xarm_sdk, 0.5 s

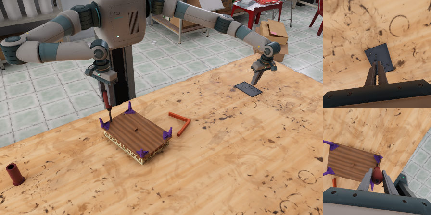R 497 -312 958, 0 0 -100, -94 -34 0, 35. L 645 582 818, -24 4 -97, -19 -98 1, 6. Base. Camera 1458 -644 1684, -66 44 -62, 55 83 0
right.set_servo_cartesian([497.1, -312.0, 958.2, -179.9, 0.1, -70.1])
right.set_gripper_position(236)
left.set_servo_cartesian([645.1, 581.9, 818.2, 179.6, 14.2, -11.2])
left.set_gripper_position(43)
base.move(0.0, 0.0, 0.0)

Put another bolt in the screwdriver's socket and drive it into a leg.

right.set_servo_cartesian([496.1, -311.7, 954.5, -180.0, 0.1, -70.2])
right.set_gripper_position(0)
left.set_servo_cartesian([648.1, 582.4, 790.7, 179.6, 13.9, -13.1])
left.set_gripper_position(55)
